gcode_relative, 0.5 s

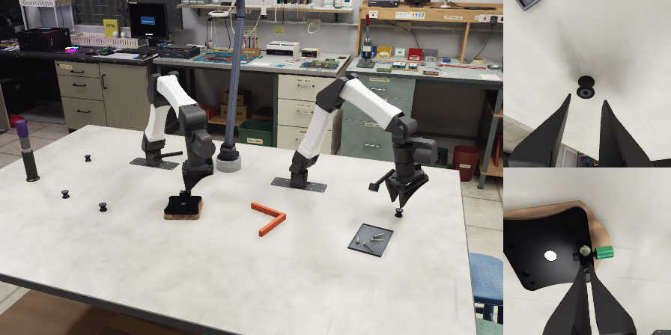R 324 -16 63, -7 4 -100, -93 -37 5, 7. L 183 649 54, -21 20 -96, -73 -68 2, 38. Camera 1578 656 777, -86 -30 -41, -33 94 -1

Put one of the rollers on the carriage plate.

T1 G91 G1 X0.0 Y0.0 Z0.0 A0.0 B0.0 C0.0 S0.0
T2 G91 G1 X2.2 Y6.7 Z-12.6 A1.7 B-1.2 C-0.1 S38.3
